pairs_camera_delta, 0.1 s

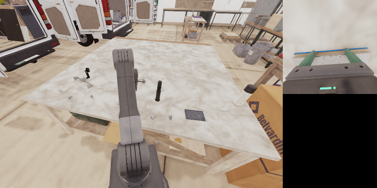R -60 -10 1054, 3 73 68, -3 68 -73, 100. Base. Camera 736, 0 -73 -68

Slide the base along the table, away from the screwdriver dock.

position x=-33 y=+2 z=+0 rotation rx=+0.0 ry=-0.7 rz=+0.8 grip=+1 | base forward=+0 left=+0 turn_left=+0.0
